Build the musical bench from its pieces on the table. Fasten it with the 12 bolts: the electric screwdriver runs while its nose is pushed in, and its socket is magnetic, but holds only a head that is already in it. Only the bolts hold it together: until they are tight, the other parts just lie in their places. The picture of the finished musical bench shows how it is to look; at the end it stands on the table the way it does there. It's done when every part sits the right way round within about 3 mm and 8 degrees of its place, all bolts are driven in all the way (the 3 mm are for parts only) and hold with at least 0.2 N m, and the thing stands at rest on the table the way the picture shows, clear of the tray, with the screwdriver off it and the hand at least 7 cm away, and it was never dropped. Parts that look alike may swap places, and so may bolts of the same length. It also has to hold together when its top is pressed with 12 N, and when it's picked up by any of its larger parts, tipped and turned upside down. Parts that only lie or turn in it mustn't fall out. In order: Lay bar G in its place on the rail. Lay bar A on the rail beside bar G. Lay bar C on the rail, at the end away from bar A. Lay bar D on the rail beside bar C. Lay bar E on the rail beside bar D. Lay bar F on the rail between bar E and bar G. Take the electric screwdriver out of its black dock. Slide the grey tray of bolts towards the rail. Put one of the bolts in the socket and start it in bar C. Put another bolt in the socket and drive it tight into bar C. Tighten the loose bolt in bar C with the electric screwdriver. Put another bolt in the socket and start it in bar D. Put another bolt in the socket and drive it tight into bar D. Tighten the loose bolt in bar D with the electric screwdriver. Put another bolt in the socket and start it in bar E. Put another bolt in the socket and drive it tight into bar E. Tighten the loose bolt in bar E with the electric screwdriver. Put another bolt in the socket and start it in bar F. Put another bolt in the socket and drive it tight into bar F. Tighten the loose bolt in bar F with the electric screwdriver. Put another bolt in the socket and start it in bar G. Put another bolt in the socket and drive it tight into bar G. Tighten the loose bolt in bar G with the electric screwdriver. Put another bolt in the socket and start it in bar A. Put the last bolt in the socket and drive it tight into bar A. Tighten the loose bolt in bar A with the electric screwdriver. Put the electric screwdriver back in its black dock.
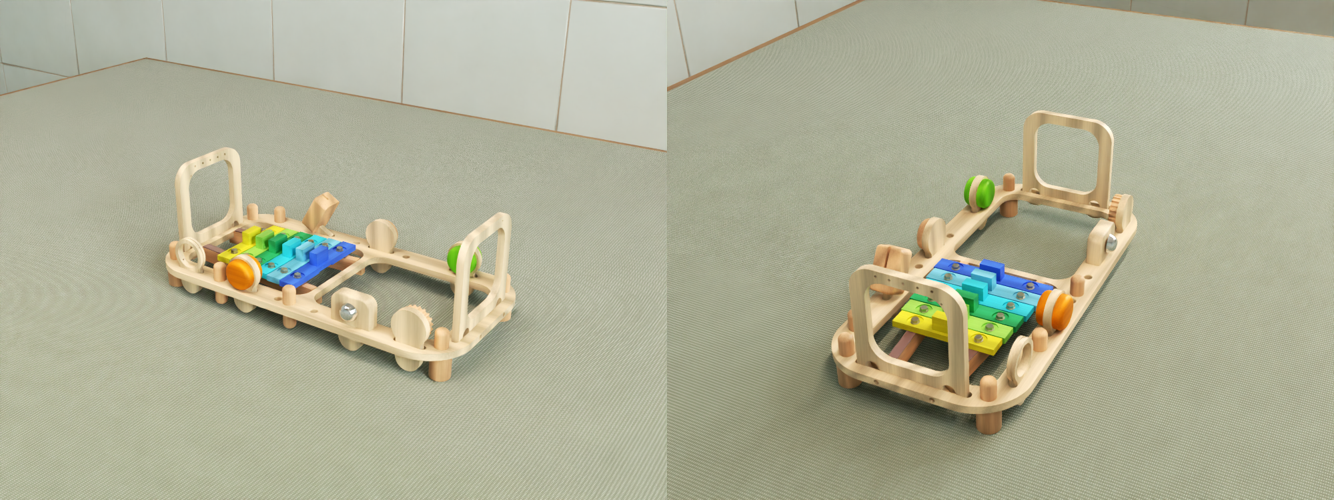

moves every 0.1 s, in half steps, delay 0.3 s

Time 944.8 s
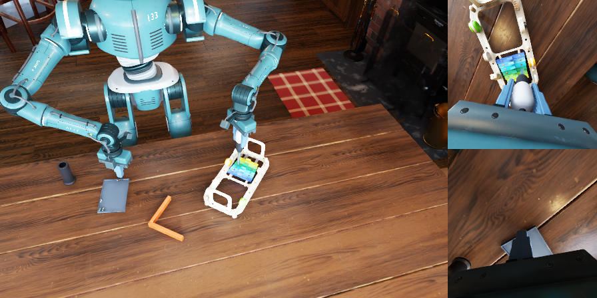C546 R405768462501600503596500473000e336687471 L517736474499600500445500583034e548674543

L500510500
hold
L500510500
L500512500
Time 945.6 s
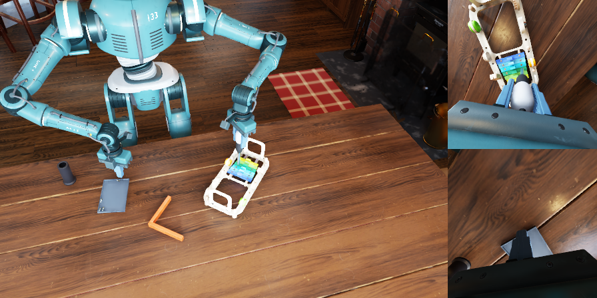C546 R405768462501600503596499473000e336687471 L517737474499600500445500583034e548674543

L500510502
hold
hold
hold
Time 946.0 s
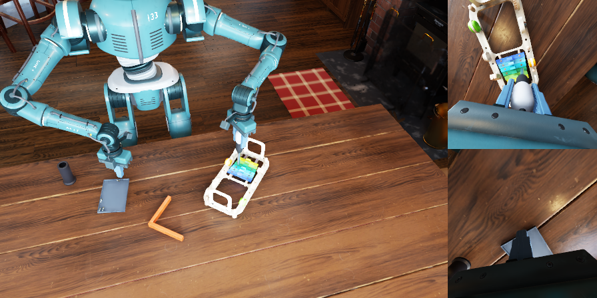C546 R405768462501600503596499473000e336687471 L517737474499600500445500583034e548674543

L500510500e487552507
hold
hold
hold
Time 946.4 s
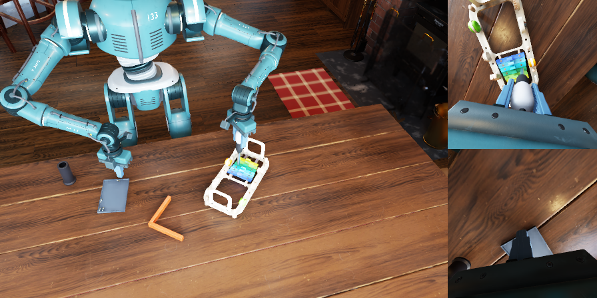C546 R405767462501600503596499473000e336687471 L517737474499600500445500584034e548674543

L500512500
hold
hold
hold
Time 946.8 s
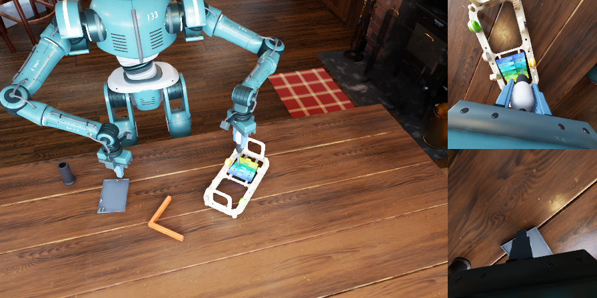C546 R405768462501600503596500473000e336687471 L517737474499600500445500583034e547680544

hold
L500512502
hold
hold
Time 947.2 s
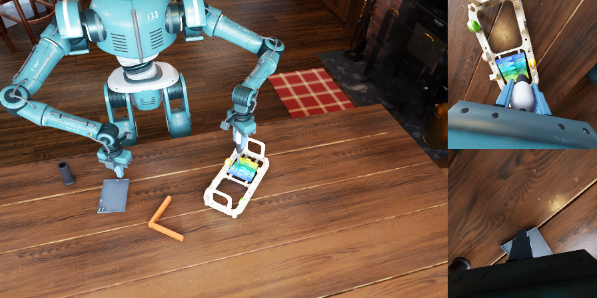C546 R405768462501600503596500473000e336687471 L517737474499600500445500583034e547681544

hold
L500512500
hold
hold
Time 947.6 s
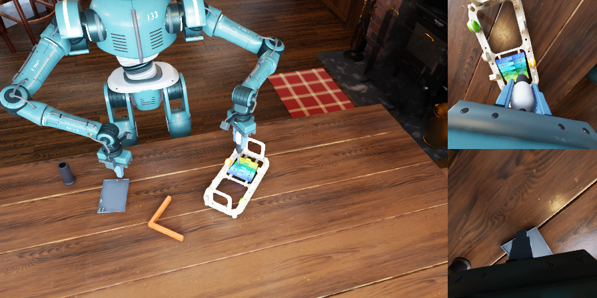C546 R405768462501600503596499473000e336687471 L517737474499600500445500583034e547681544

hold
hold
hold
hold
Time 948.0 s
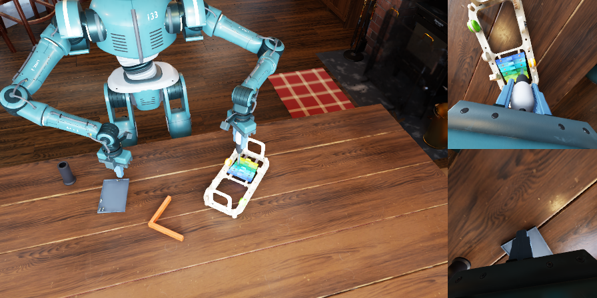C546 R405767462501600503596499473000e336687471 L517737474499600500445500583034e547681544

hold
hold
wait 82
R500502500
R500506500
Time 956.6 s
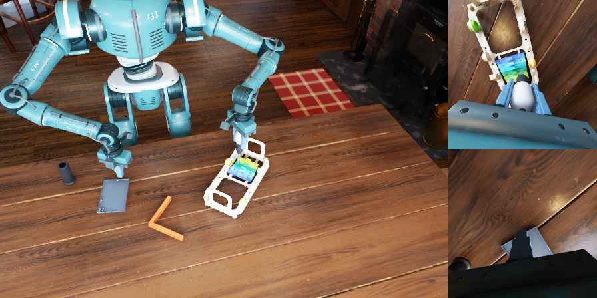C546 R405767462501600503596499473000e336687471 L517737474499600500445500583034e547681544

R500508500
R502508498
R502508498
R502508498
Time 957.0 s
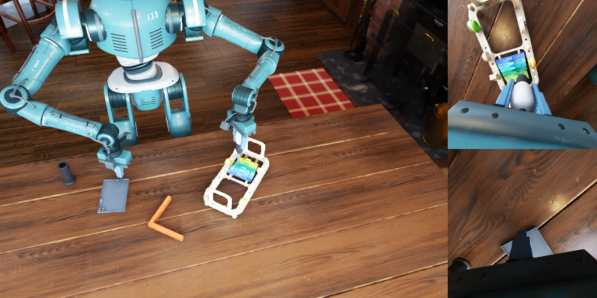C546 R405768462501600503596500473000e336687471 L517737474499600500445500583034e547681544

R502510500
R502510500
R500512500
R500510500
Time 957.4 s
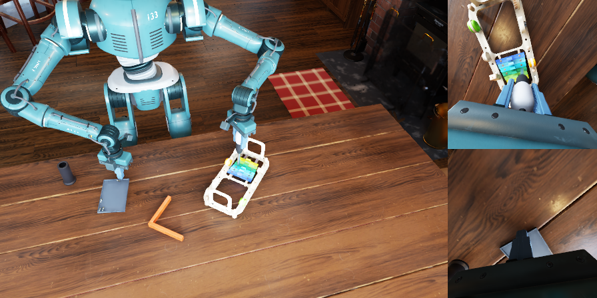C546 R405770462501600503596500473000e336688471 L517737474499600500445500583034e547681544

R500500500
hold
hold
hold
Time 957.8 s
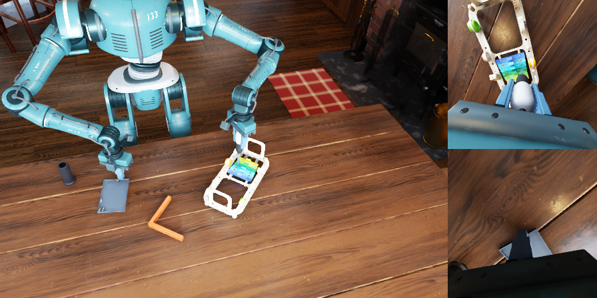C546 R405771462501600503596499473000e337688471 L517737474499600499445500583034e547681544

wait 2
R499500496
R498500492
R498500488
R497500486
R497500484
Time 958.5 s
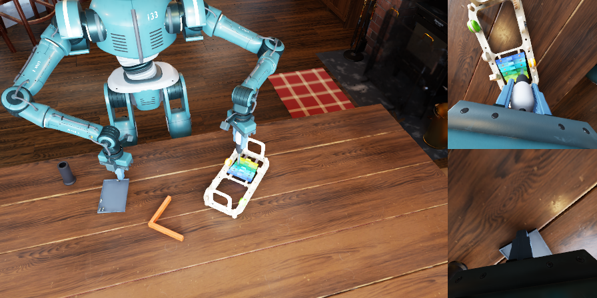C546 R405771462501600503596500473000e337688471 L517737474499600500445500583034e547681544

R497500482
R495500485
R495500485
R497500484
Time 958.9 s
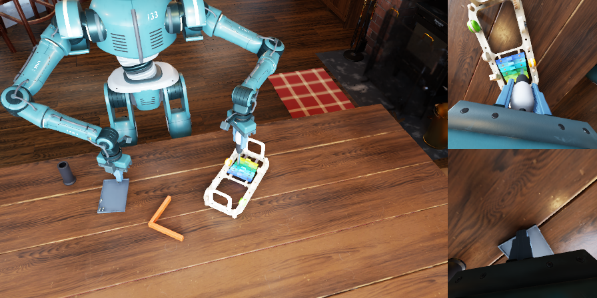C546 R404771459501600503596500473000e337688471 L517737474499600500445500583034e547681544

R497500486
R498502488
R498502490
R501500494
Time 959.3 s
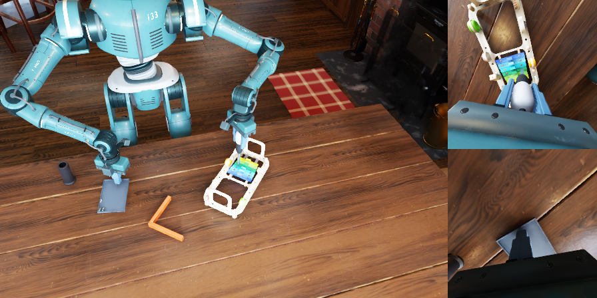C546 R403770456501600503596500473000e336687471 L517737474499600500445500583034e547681544

R502496502
R503490507
R505480513
R505478515
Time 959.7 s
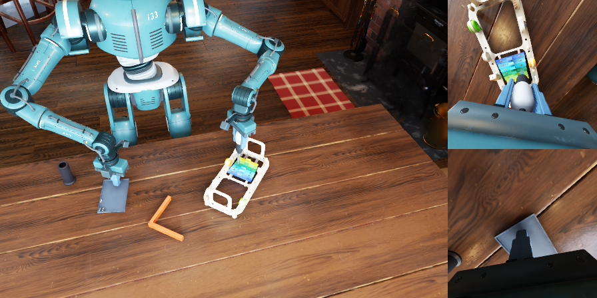C546 R403770454501600503596500473000e336687470 L517737474499600500445500583034e547681544

R502488510
hold
hold
hold
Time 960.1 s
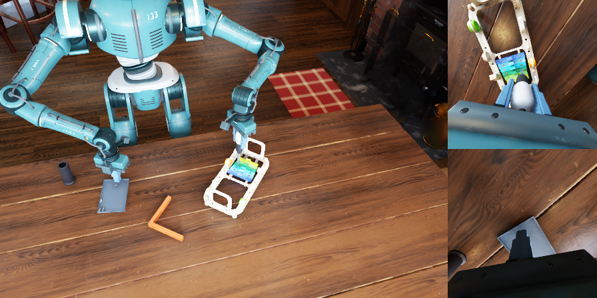C546 R403767457501600503596499473000e336686470 L517737474499600500445500583034e547681544

hold
hold
hold
hold
R502500500
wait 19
R500500500500500500514
R500496500500502500509
R500494500500506502500
R500494500500510502500
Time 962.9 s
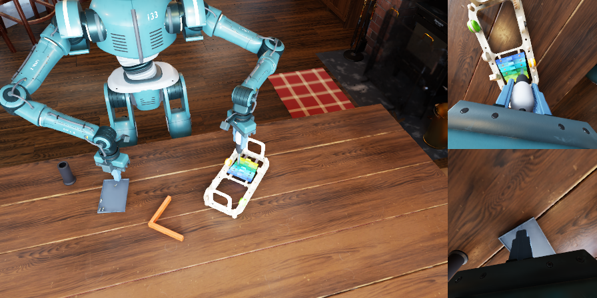C546 R404767457501600503596499473000e335686470 L517737474499600500445500583034e547681544

R500498500500514500500
R500504500500514500500
R500506502500514500500
R500510502500510500500
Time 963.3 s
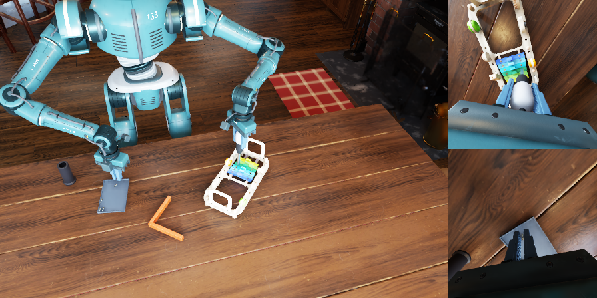C546 R403765457501600503595500469008e335685470 L517737474499600500445500583034e547681544

R500512500500506500500
R500510500
hold
hold
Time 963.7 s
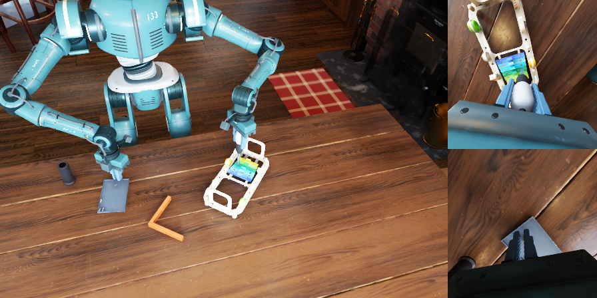C546 R403766458501600503592500460008e335686471 L517737474499600500445500583034e547681544

hold
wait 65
R499502494500502500500
R498506490500504500500
R496508491
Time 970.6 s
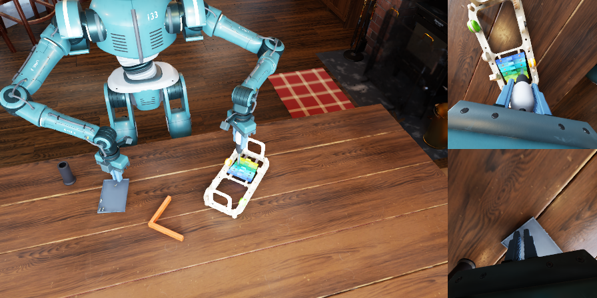C546 R403768458501600503591500459008e335687471 L517737474499600500445500583034e547681544

R497508493
R496508491
R498510490
R499510494
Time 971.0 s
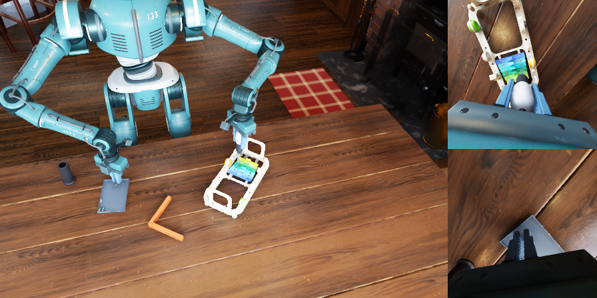C546 R403769456502600503591500458008e335687471 L517737474499600500445500583034e547681544

R500512498
R500512500
R500510500
R502508500
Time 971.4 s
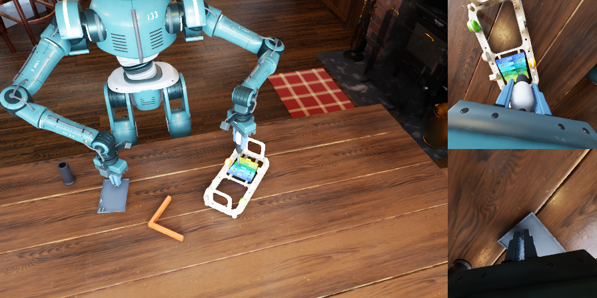C546 R402770455502600503591500458008e336688471 L517737474499600500445500583034e547681544

R500500500
hold
hold
hold
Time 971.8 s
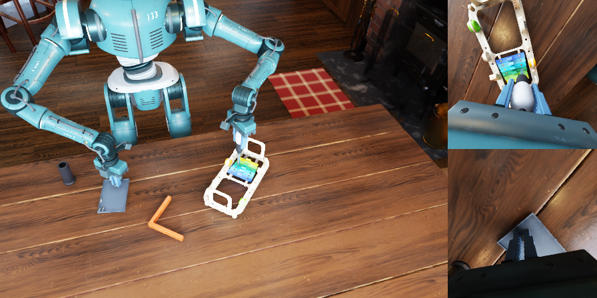C546 R402772455501600503591500458008e336688471 L517737474499600499445500583034e547681544

hold
hold
R502500500500500500492
hold
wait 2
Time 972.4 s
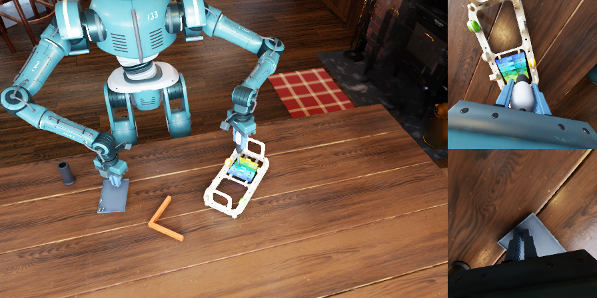C546 R402772455502600503591500458007e336688471 L517737474499600500445500583034e547681544

hold
R500498500
R500492500
R500486498
R500484498
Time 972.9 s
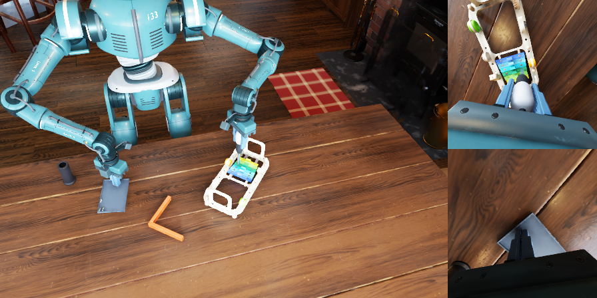C546 R402772455502600503591500458002e336688471 L517737474499600500445500583034e547681544

hold
hold
R502500500
hold
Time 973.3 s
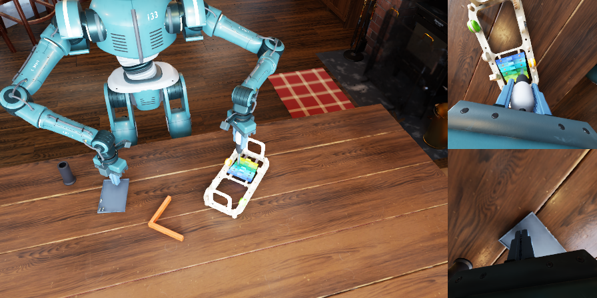C546 R402769455502600503591500458002e335687471 L517737474499600500445500583034e547681544

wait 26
L500510502
L500506502
L500502500
L500500500
hold
hold
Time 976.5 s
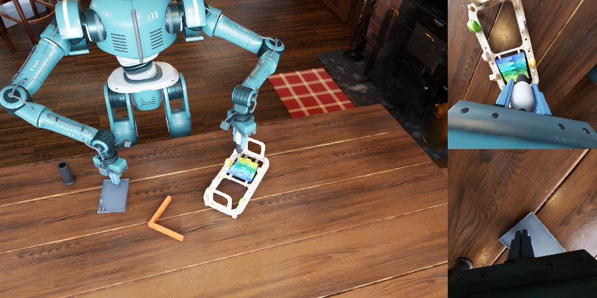C546 R402769455502600503591500458002e335687471 L517737474499600499445500583034e547681544

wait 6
L500508502
L500510502
L500510500
L500510500
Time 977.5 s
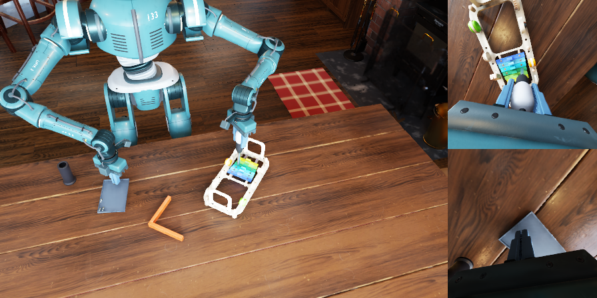C546 R402769455502600503591500458002e335687471 L517736474499600500445500583034e547680544

hold
L500512502
hold
hold
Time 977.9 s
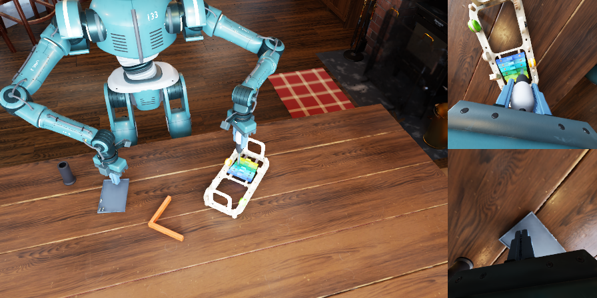C546 R402769455502600503591500458002e335687471 L517737474499600500444500583034e547681544

L500510500
L500512500
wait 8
Le491532504
hold
hold
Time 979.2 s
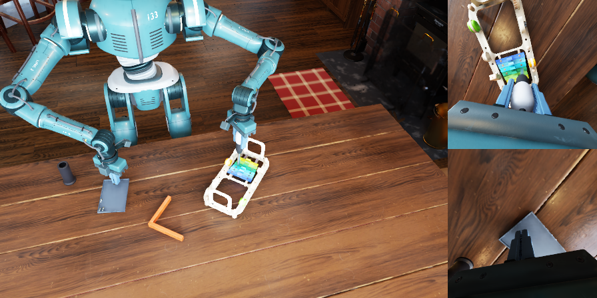C546 R402769455502600503591500458002e335687471 L517737474499600500445500583034e547681544

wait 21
L500510500
L500506500
L500502500
L507500497503500506500
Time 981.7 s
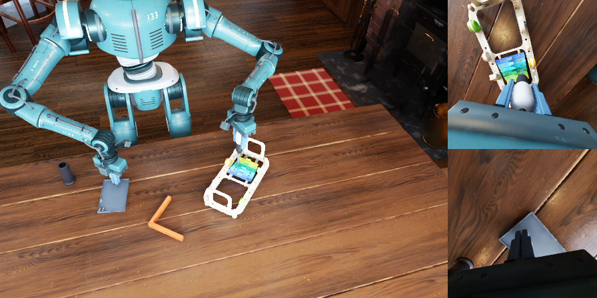C546 R402769455502600503591500458002e335687471 L517737474499600500445500583034e546684544

L513500493506500511500
L519502490509500517500
L522502490510502520500
L530506486513502526500
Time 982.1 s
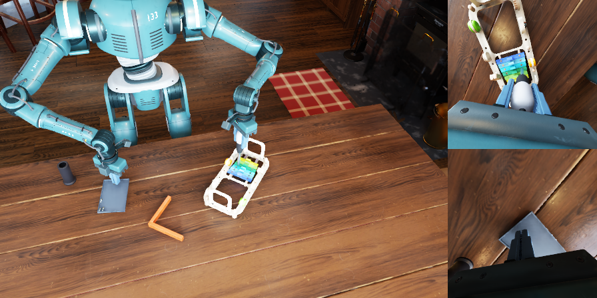C546 R402769455502600503591500458002e335687471 L518736474496600501445497583034e546684544

L533508479518500529500
L533510479518500529500
L529508482515500526500
L526504489510498520500
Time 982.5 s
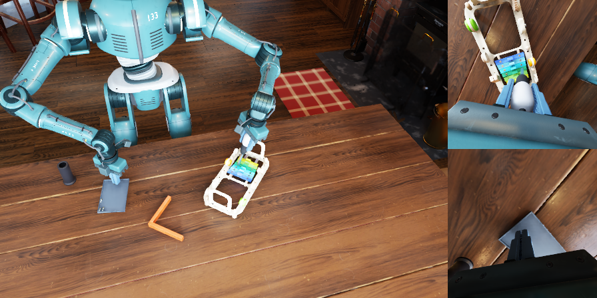C546 R402769455502600503591500458002e335687471 L523737471479597510448480583034e545684541

L521498492507498515500
L513488493504500509500
L502480498500500500500
L498474502494500491500
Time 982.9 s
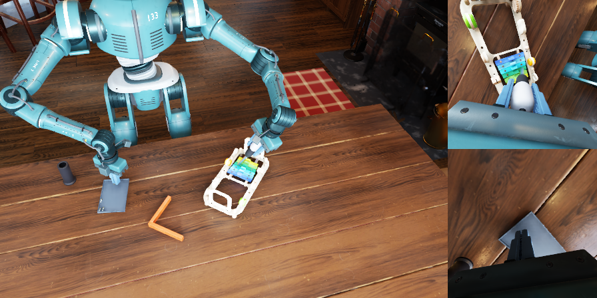C546 R402769455501600503591500458002e335687471 L529738469461590520453462579034e540685532

L498472502491500483500
L496472501487500474500
L496478501481500467500
L498482500481500463500
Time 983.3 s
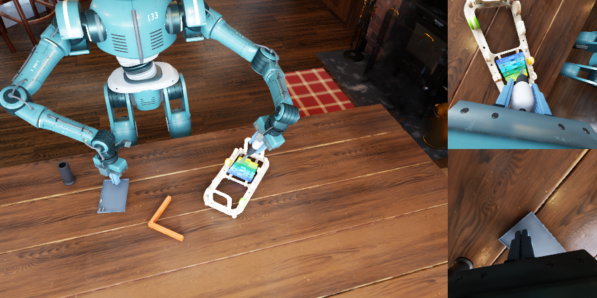C546 R402769455501600503591500458002e335687471 L529734468463591519452464580034e540684532

L502486500481500465500
L502490498485500472500
L500494498490500481500
L502496498496500491500
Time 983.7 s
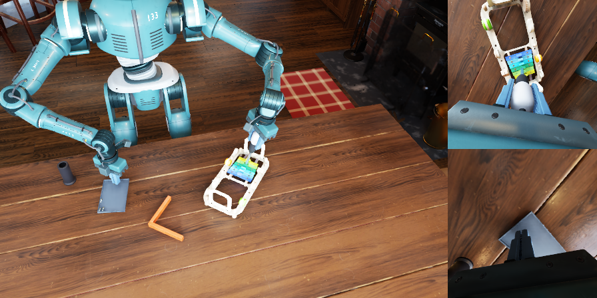C546 R402769455501600503591500458002e335687471 L529730468486599507446487583034e544682538

hold
hold
hold
L498498502498500498500
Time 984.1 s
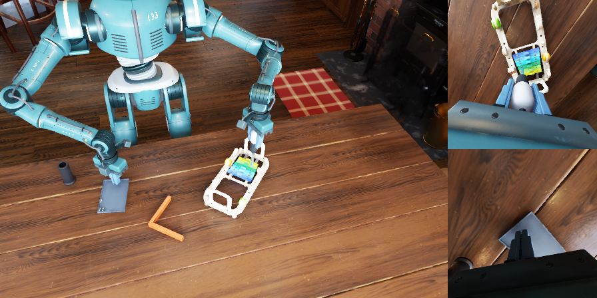C546 R402769455501600503591500458002e335687471 L530729467498600500445499583034e546681541

hold
hold
hold
hold
hold
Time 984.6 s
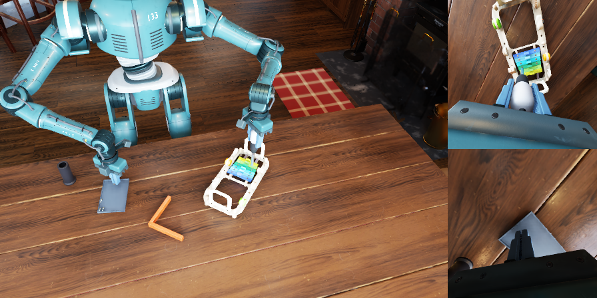C546 R402769455501600503591500458002e335687471 L530729468499600499445500584034e546681541

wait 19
L500504500
L500512502
L501518504
L500520500502500500500
L500516498
L500512498
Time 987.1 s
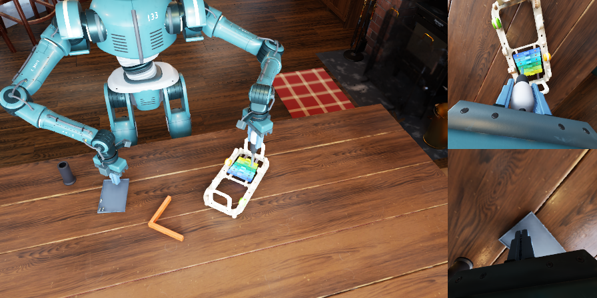C546 R402769455501600503591500458002e335687471 L530730468499600499445500584034e546681542

L500508500
L500504502
L500500500
L502500500
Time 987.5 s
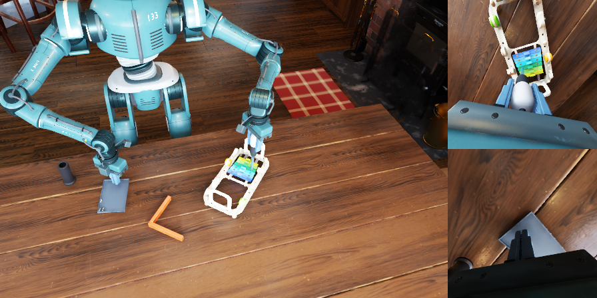C546 R402769455501600503591500458002e335687471 L530734468499600500445499584034e545682541

hold
hold
hold
L500500502
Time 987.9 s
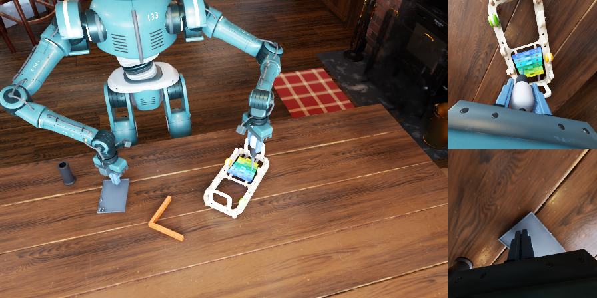C546 R402769455501600503591500458002e335687471 L530735468499600500445499584034e545683541

L498500502
hold
hold
L500500498
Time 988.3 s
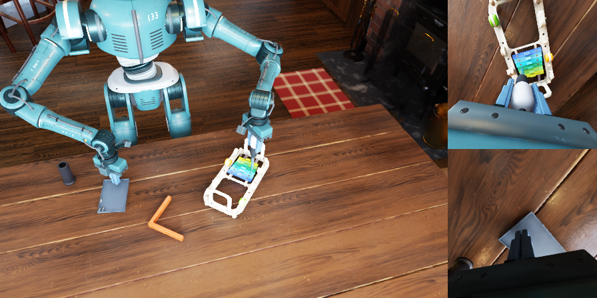C546 R402769455501600503591500458002e335687471 L530735468499600500445499584034e545683542

L502498498
hold
L502498500
L500498502
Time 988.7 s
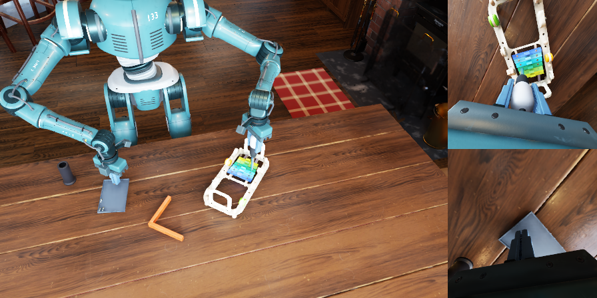C546 R402769455501600503591500458002e335687471 L530736468499600500445500584034e545683542

hold
hold
hold
hold
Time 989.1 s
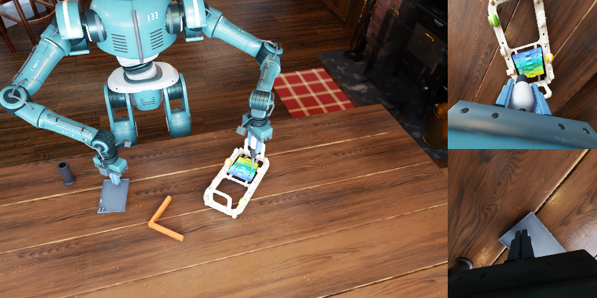C546 R402769455501600503591500458002e335687471 L530736467499600500445499584034e545683541

hold
hold
hold
hold
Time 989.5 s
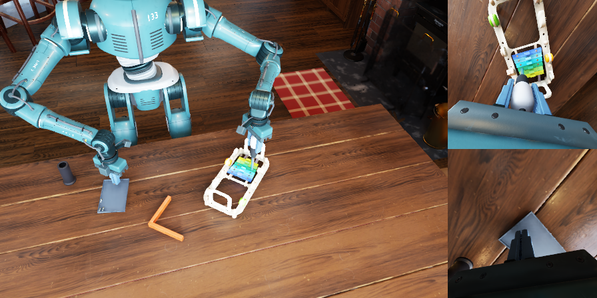C546 R402769455501600503591500458002e335687471 L530736468499600500445499584034e545683542

hold
hold
hold
hold
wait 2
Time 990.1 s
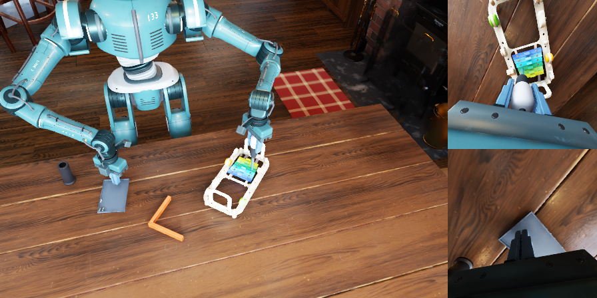C546 R402769455501600503591500458002e335687471 L530736468499600500445500584034e545683542

hold
hold
hold
hold
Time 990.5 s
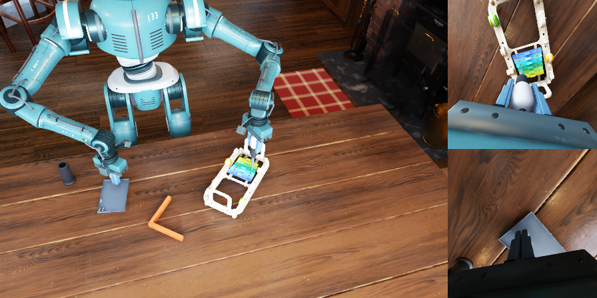C546 R402769455501600503591500458002e335687471 L530736468499600500445500584034e545683542

hold
hold
L500502502
L500508502
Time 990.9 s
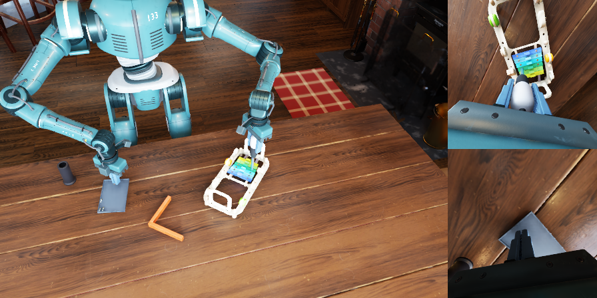C546 R402769455501600503591500458002e335687471 L530736468499600500445500584034e545683542

L500512502
L500514500
L500512500
L500512502
